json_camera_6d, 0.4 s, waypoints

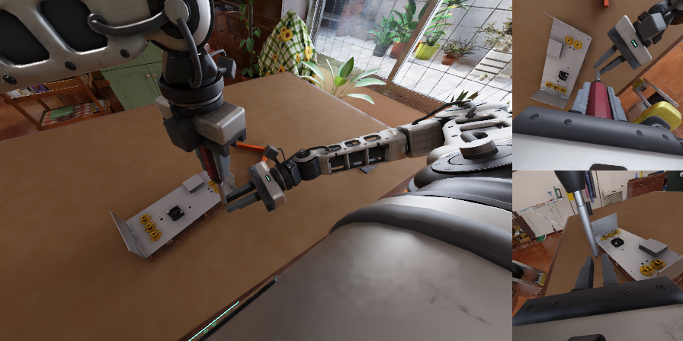R -63 78 406, -90 44 -7, -39 -71 59, 16. L -72 -6 302, 0 65 76, 84 41 -35, 28. Base. Head -33 50. Camera 455, 0 -64 -77
{"right": {"position": [-0.063, 0.078, 0.406], "rotation": [-0.213, -0.558, -0.802, -0.386, -0.706, 0.594], "gripper": 0.016}, "left": {"position": [-0.072, -0.006, 0.302], "rotation": [0.543, -0.639, 0.544, 0.840, 0.415, -0.350], "gripper": 0.028}, "base": [0.000, 0.000, 0.000], "head": [-0.578, 0.872]}

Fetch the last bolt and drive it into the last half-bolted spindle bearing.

{"right": {"position": [-0.059, 0.076, 0.407], "rotation": [-0.212, -0.558, -0.802, -0.386, -0.706, 0.594], "gripper": 0.010}, "left": {"position": [-0.074, -0.009, 0.303], "rotation": [0.543, -0.639, 0.544, 0.840, 0.415, -0.350], "gripper": 0.000}, "base": [0.000, 0.000, 0.000], "head": [-0.575, 0.870]}
